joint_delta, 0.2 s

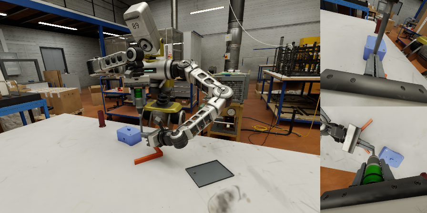R joints 96 -4 -81 82 -86 99 -119, 380 102 237, 1 0 -100, 44 -90 0, 35. L joints 52 52 -83 83 -24 66 -112, 383 113 73, -24 -95 -21, -97 24 1, 2. Torso joints 372. Base. Camera 934 491 406, -86 -44 -28, -44 90 -5

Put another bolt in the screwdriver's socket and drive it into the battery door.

R500499499499500500500490 L500500501500501501499498
